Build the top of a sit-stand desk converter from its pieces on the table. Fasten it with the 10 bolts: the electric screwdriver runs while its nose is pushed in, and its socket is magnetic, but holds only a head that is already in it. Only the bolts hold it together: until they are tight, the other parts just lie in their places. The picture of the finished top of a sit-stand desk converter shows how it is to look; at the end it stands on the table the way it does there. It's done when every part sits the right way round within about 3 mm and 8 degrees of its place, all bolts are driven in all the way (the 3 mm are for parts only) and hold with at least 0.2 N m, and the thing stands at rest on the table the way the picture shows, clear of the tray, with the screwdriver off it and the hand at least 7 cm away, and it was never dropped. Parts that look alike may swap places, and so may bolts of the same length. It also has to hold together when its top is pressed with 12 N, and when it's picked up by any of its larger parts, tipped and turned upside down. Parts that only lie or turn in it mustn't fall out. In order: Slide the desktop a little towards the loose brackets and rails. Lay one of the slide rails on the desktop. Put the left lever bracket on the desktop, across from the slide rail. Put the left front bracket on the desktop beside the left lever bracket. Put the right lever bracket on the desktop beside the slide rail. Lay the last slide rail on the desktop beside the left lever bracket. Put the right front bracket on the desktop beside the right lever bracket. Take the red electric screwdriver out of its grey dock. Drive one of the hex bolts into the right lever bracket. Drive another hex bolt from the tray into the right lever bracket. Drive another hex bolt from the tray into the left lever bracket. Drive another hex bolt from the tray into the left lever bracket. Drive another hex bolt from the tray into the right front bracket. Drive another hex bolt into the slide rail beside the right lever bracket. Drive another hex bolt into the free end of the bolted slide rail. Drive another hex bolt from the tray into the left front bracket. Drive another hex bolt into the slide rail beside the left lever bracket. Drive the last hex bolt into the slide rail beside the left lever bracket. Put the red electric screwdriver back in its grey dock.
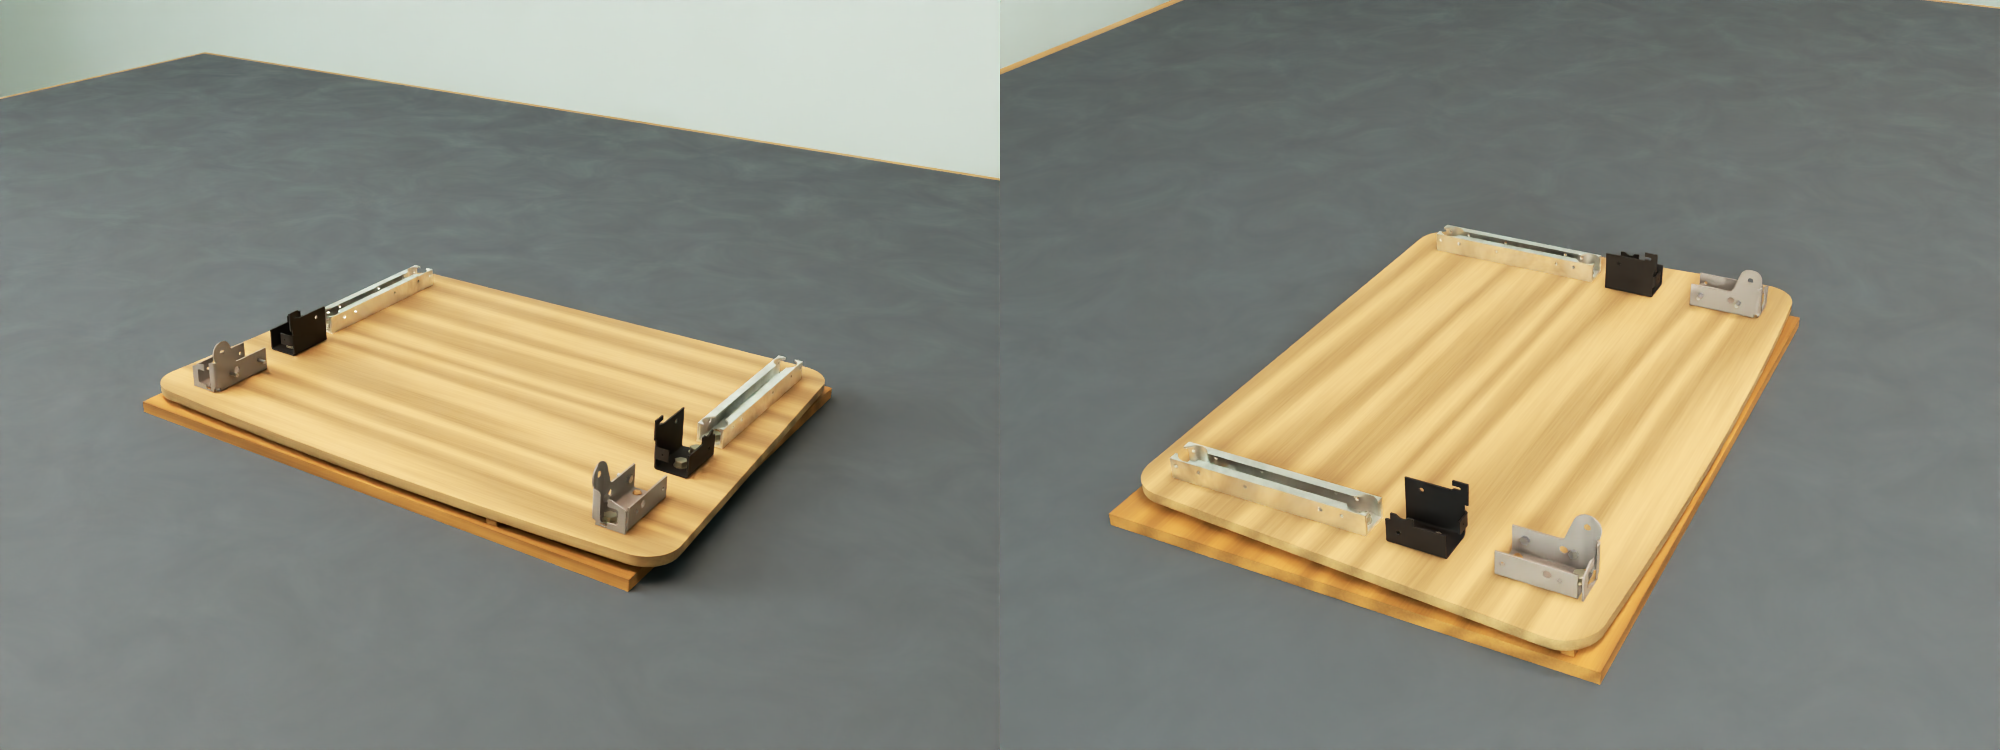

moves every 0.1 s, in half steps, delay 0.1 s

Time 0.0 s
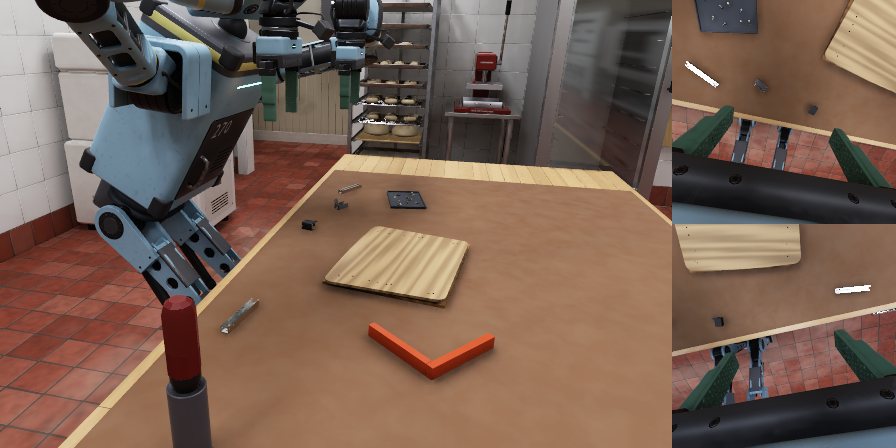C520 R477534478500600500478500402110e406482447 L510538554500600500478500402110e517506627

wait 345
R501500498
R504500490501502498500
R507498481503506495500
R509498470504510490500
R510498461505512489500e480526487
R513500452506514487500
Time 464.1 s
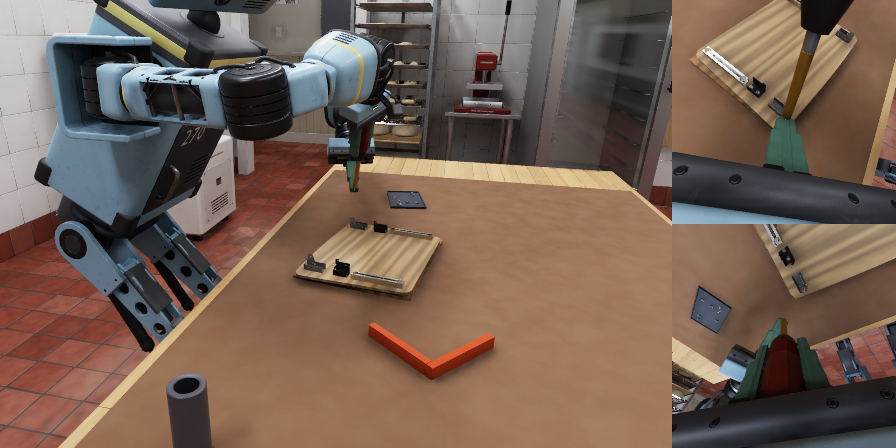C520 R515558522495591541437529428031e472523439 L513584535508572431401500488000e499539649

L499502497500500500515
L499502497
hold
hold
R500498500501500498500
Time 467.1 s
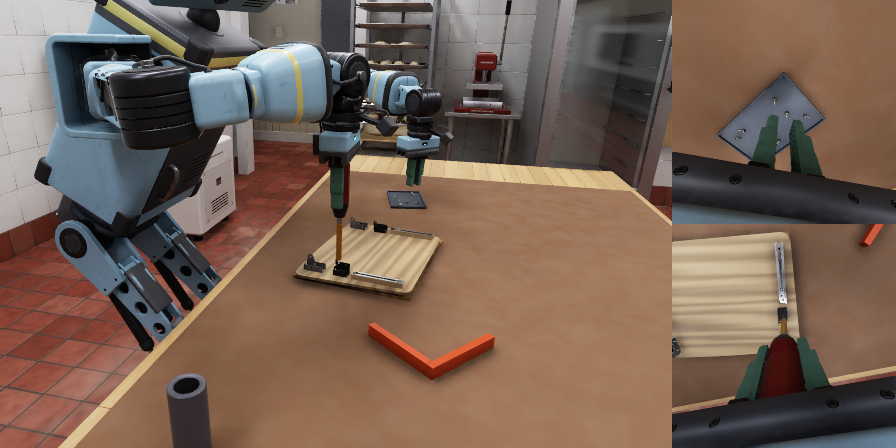C520 R504569461500600500477500403031e445522412 L555594580496600504417499444015e507527636

L506530506e505506491
Re502500501 L501522503
L498510499500500500500
L499502497
hold
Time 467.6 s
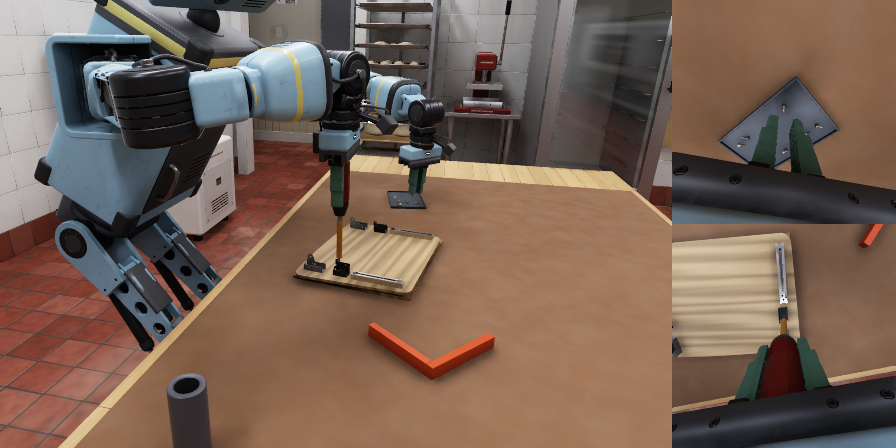C520 R504569462500600500477500403031e445522412 L556600581495600508418500442015e508528632

hold
hold
hold
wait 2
Le499516502
Le495532504
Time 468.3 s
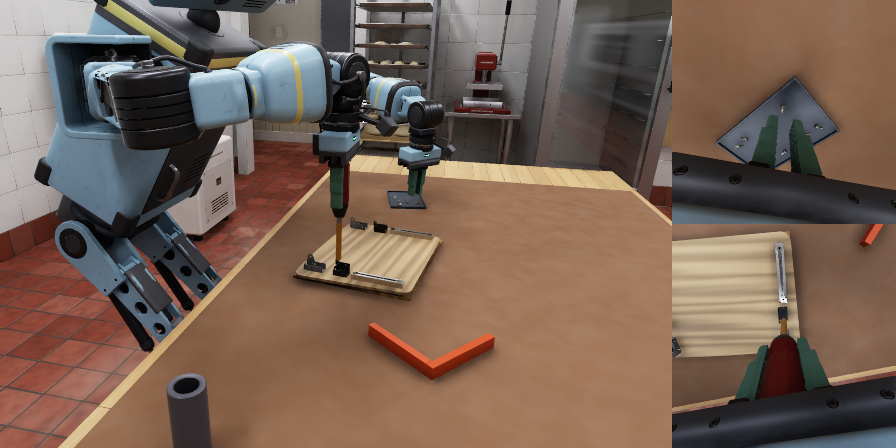C520 R504569462500600500477500403031e445522412 L556600581495600507418500443015e508528633

Le493538503
Le495538501
Le496540500
Le494538499
Le493536496
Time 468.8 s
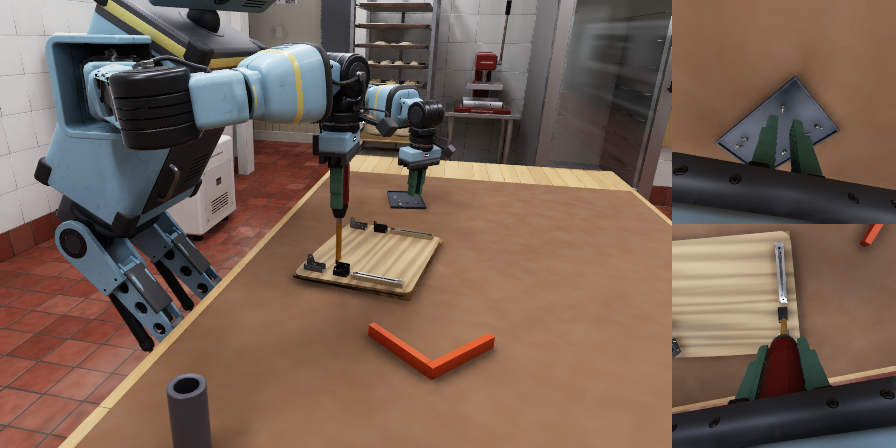C520 R504569462500600500477500403031e445522412 L556600581495600507418500442015e507538633

Le493538493
Le494538491
Le495528492
hold
hold
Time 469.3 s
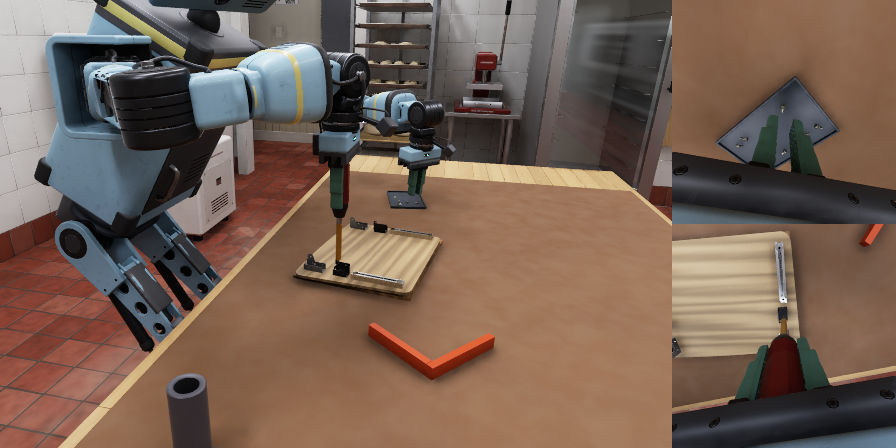C520 R504569462500600500477500403031e445522412 L556600581495600507418500442015e505547632

hold
hold
hold
hold
hold
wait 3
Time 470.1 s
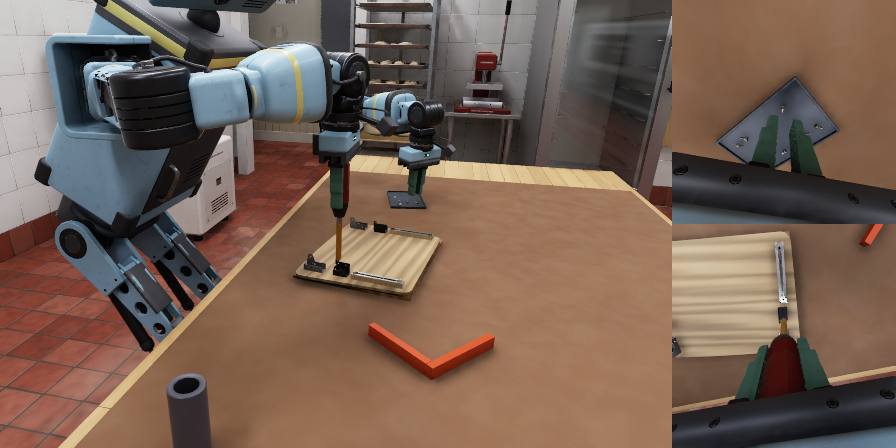C520 R504569462500600500477500403031e445522412 L556600581495600508418501442015e505548632

hold
hold
hold
hold
hold
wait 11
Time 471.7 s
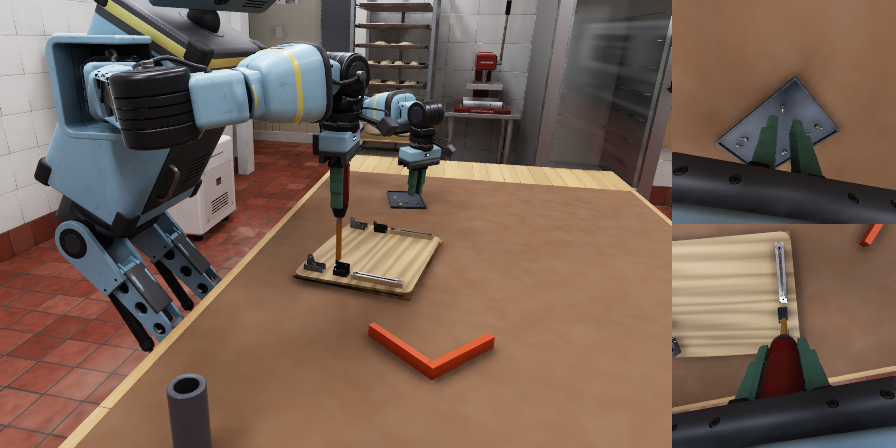C520 R504569462500600500477500403031e445522412 L556600581495600508418500442015e505548632

hold
hold
hold
hold
hold
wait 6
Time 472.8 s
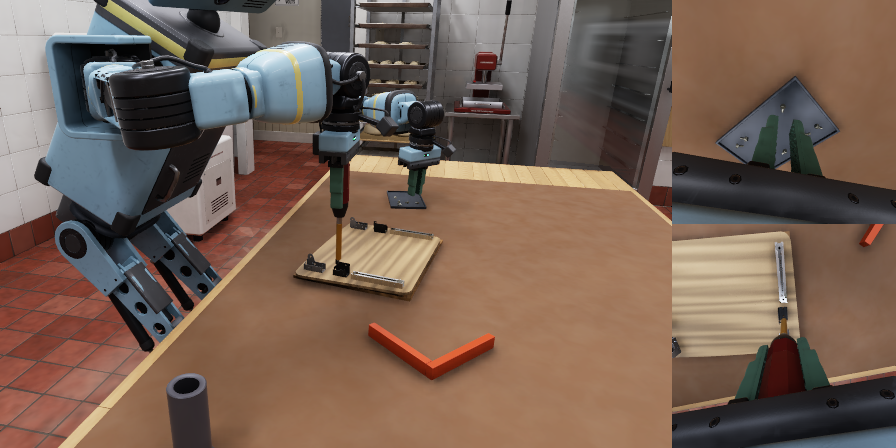C520 R504569462500600500477500403031e445522412 L556600581495600508418500442015e505548632

hold
hold
hold
hold
hold
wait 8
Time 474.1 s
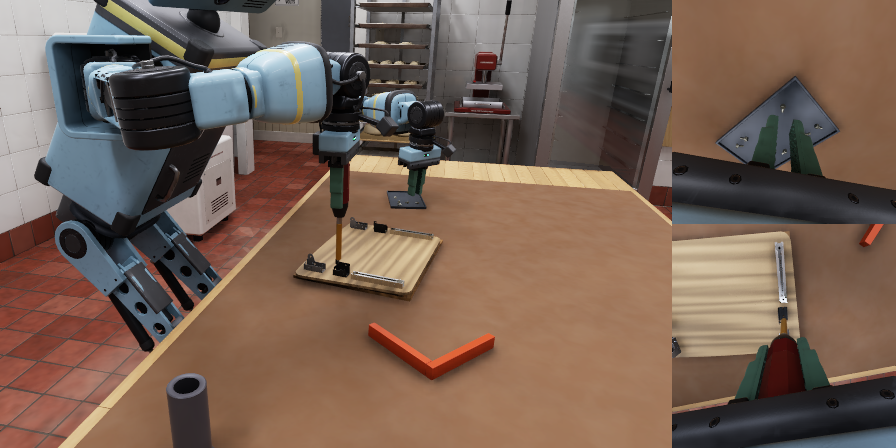C520 R504569462500600500477500403031e445522412 L556600581495600508418500442015e505548632

hold
hold
hold
hold
hold
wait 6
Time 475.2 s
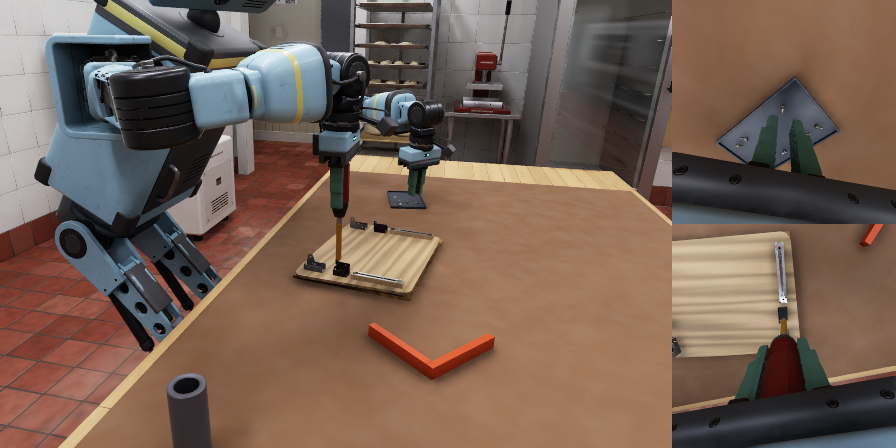C520 R504569462500600500477500403031e445522412 L556600581495600508418500442015e505548632

hold
hold
hold
hold
hold
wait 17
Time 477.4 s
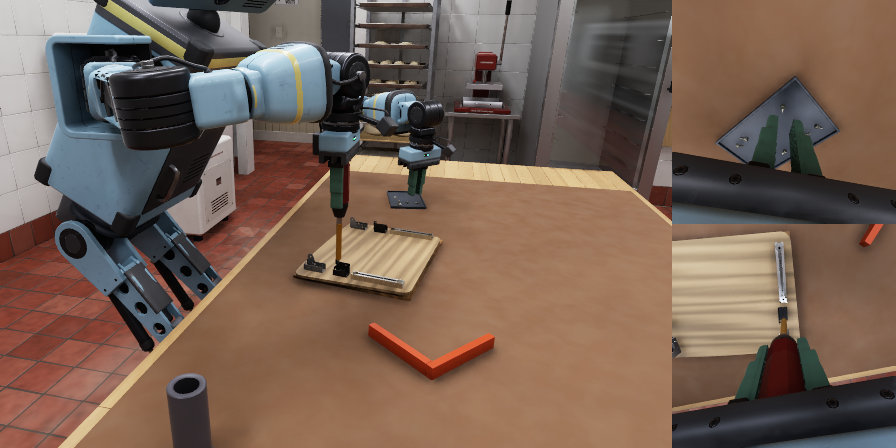C520 R504569462500600500477500403031e445522412 L556600581495600508418500442015e505548632

hold
hold
hold
hold
hold
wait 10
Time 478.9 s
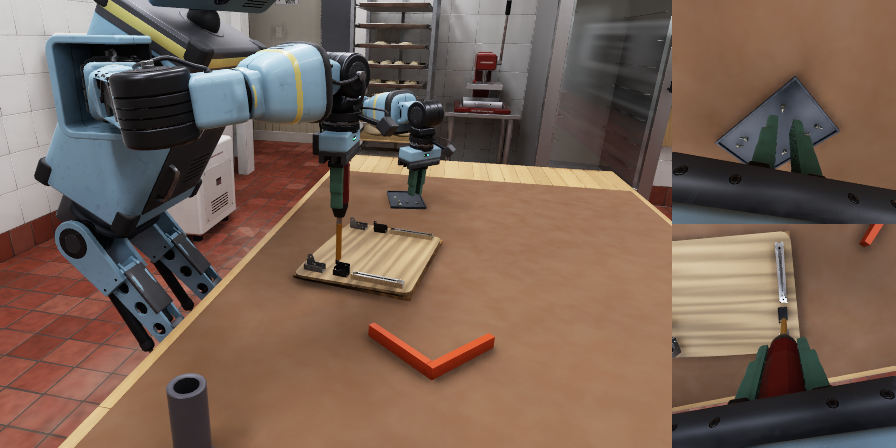C520 R504569462500600500477500403031e445522412 L556600581495600508418500442015e505548632

hold
hold
hold
hold
hold
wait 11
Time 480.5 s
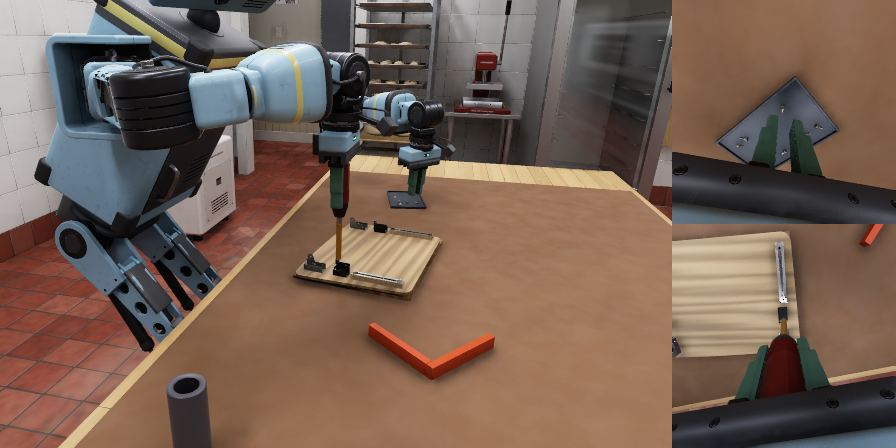C520 R504569462500600500477500403031e445522412 L556600581495600508418500442015e505548632

R500500500 L500500500500500500494
R500504500 L502502501
R500510500 L502506501500502500500
R499518502 L501512503500504500500
R499522502 L501514503500504500500
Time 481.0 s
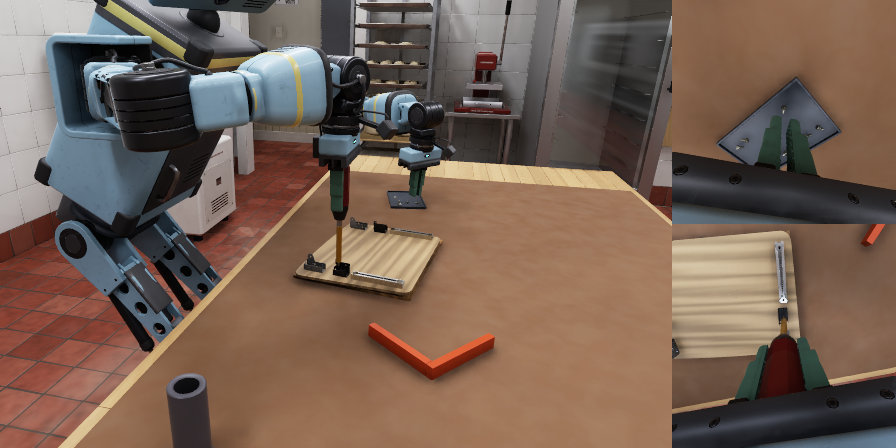C520 R504571462500600500477500403031e445522412 L557601581495600508418500443008e505548632

R500520500 L502516504500504500500
R500514500 L502518504500504500500
R501506498 L501518503500504500500
R501502498 L499514502
L500508500
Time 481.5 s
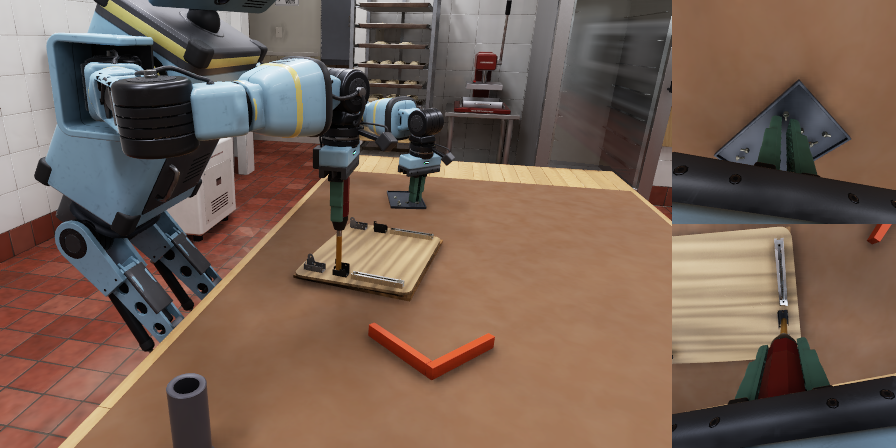C520 R504575461500600500477500403031e445525412 L557605582495600508416500446008e504549632

R498500499 L500504500
L500502500
hold
L499502502500500500492
hold
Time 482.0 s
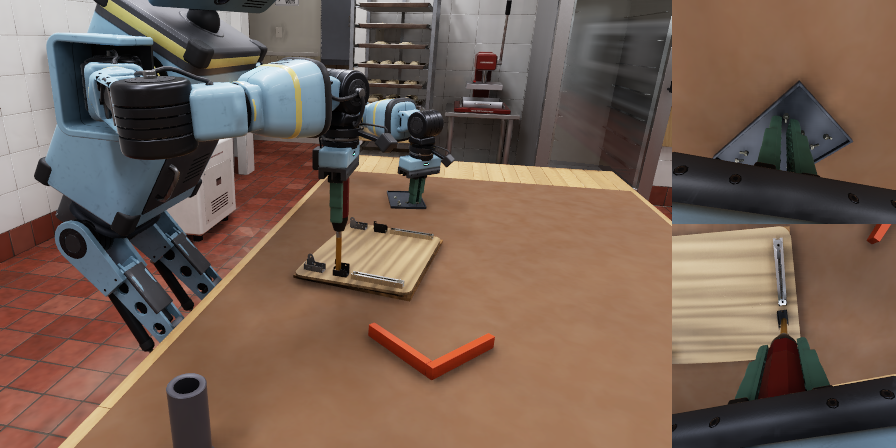C520 R504576461500600500477500403031e445525412 L557606582496600508416500446008e504550631

hold
hold
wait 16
R502500501
R502502501
hold
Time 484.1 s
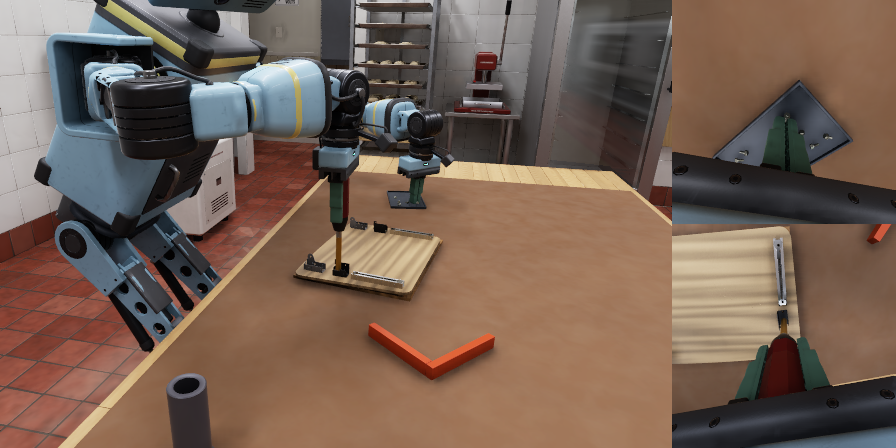C520 R504576461500600500477500403031e445525412 L557606582496600508416500446001e504550632

hold
hold
hold
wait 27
R502502501 L500500500
L501496498
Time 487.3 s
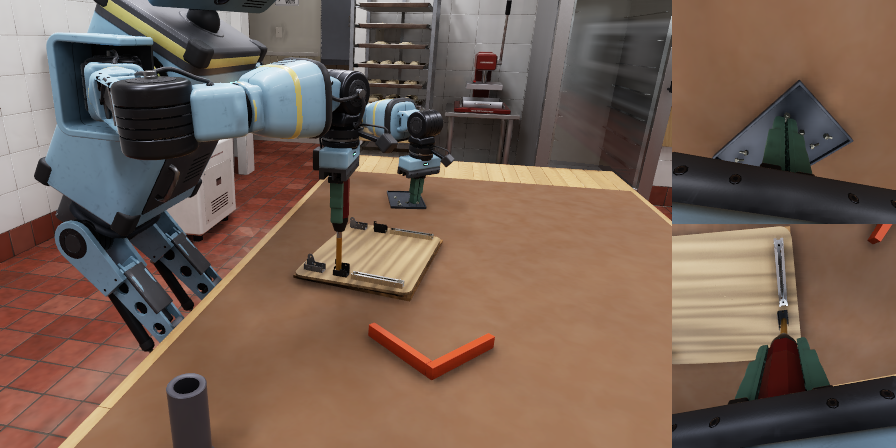C520 R504576461500600500477500403031e445525412 L557606582496600508416500446001e504550632

R500506500 L499482497
R500508500 L499468495498500499500
R501510498 L493460484496502500500
R501510498 L486458470491506499500
R501510498 L472466450486508496500
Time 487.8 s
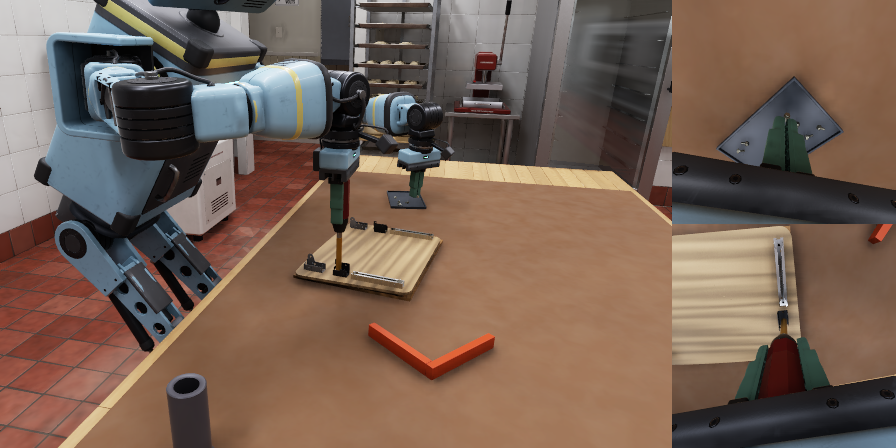C520 R504577461500600500477500403031e445525412 L556599579496600505415500447001e505548632

L461476429480510495500
R500508500 L453488415475512494500
L453494408473514495500
L447498407473516495500
L445496406471516494500e495522490
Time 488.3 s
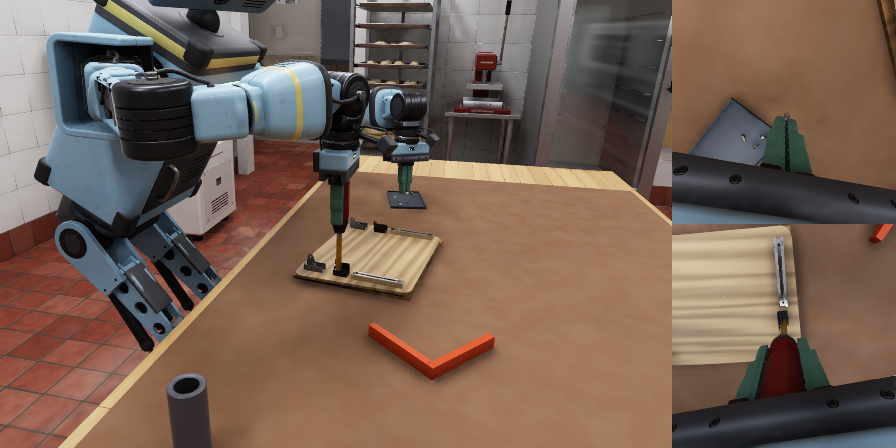C520 R504577462500600500477500403031e445525412 L546594561501599487410495457001e503552632

L446494404472514492500
L446494401472514492500
L446494401473514491500
L446494404473514491500
L446494404472514488500
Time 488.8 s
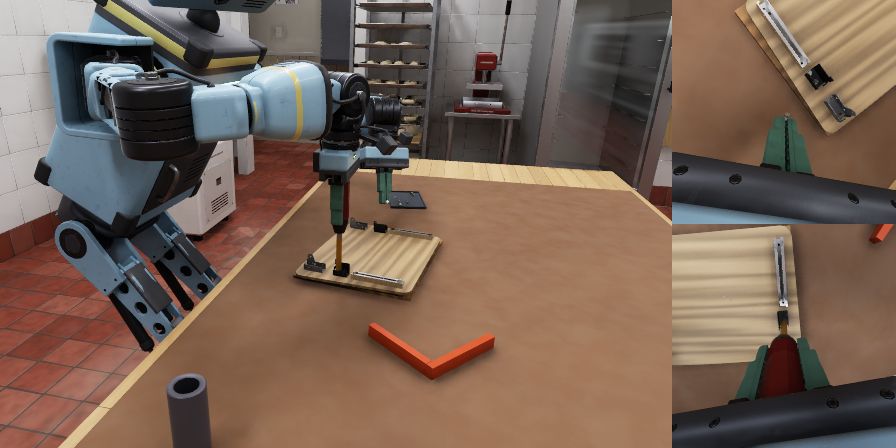C520 R504577462500600500477500403031e445525412 L529593532505591459404493473001e502561624

L445496403472512488500
L449498408474512489500e490528463
L453502415477512488500
L464512429480510490500
L473522437485506493500
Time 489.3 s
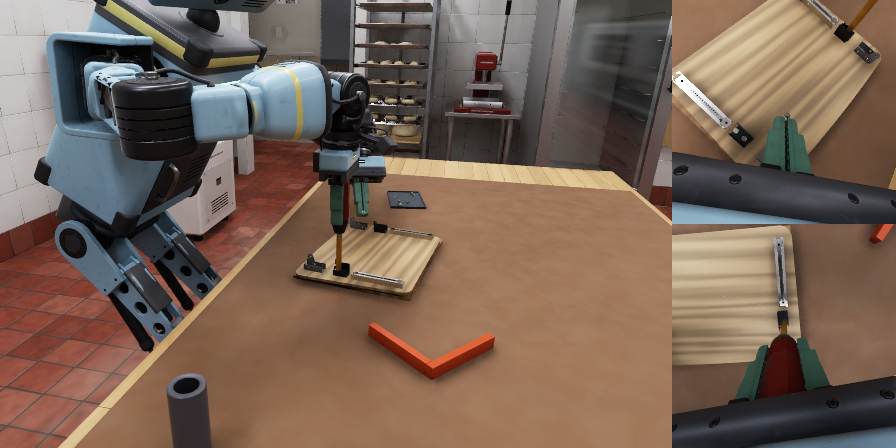C520 R504577462500600500477500403031e445525412 L516592509508580440401498485001e499567616

L485530451490504496500
L497536467
L501534479
R502502501 L502524485
R501500498 L502516489
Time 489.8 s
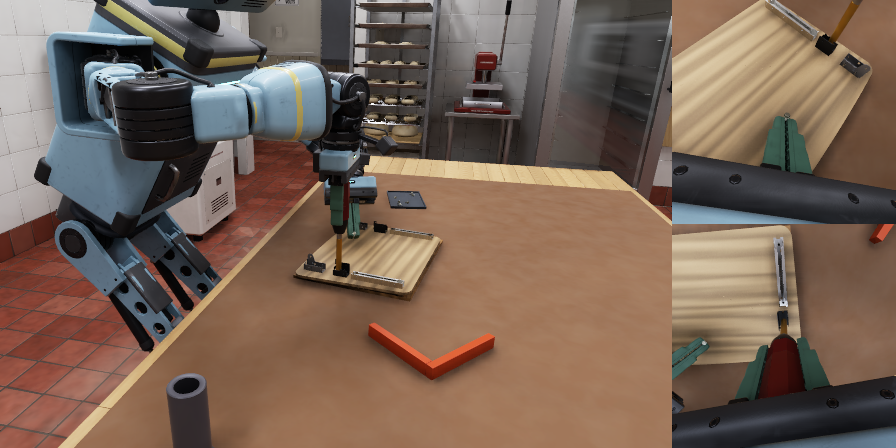C520 R504577461500600500477500403031e445525412 L512600497508574434401500488001e496573608

R501500498 L503510495
L502506497
R500500500
hold
hold
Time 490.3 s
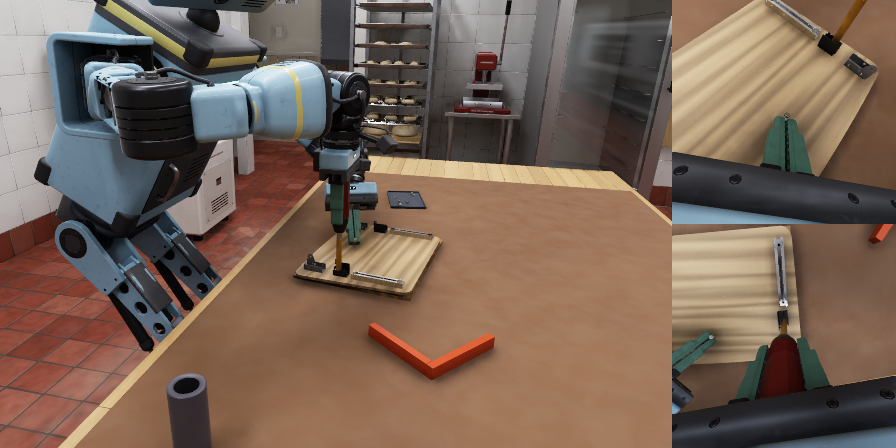C520 R504576461500600500477500403031e445525412 L513602495508574433401500488001e495574607

hold
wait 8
R500498500
R500494500
R500484500
R502470501
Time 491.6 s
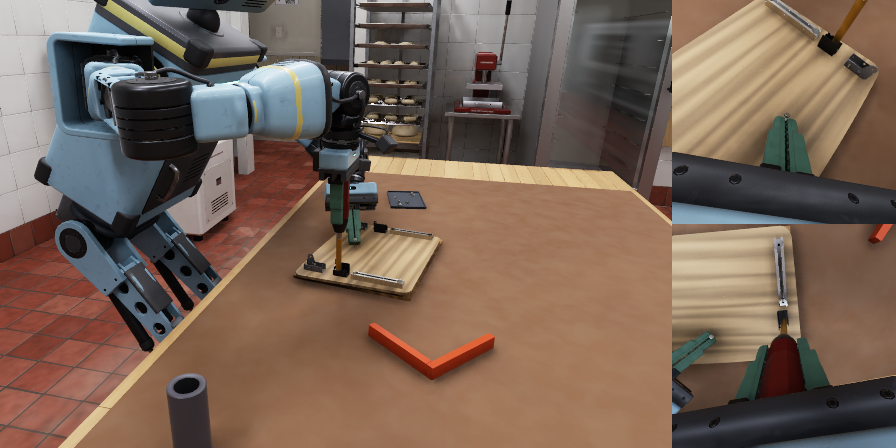C520 R504575461500600500477500403031e445525412 L513602495508574433401500488001e495574607

R501460505
R504452512503496499500 L499502502
R509446531507490500500 L499494506
R510448556512486500500e526478518 L499484513
R513454578515480498500 L498468522
